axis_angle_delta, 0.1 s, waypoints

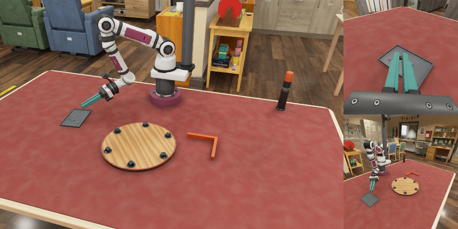R 278 -315 68, 68 -65 -34, -71 -70 -8, 6. Camera 1225 368 724, -81 -22 -54, -27 96 1

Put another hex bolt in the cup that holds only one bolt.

position: 0.0 1.9 0.3; rotation: 0.28 -0.18 0.94 14.5; gripper: 0.0
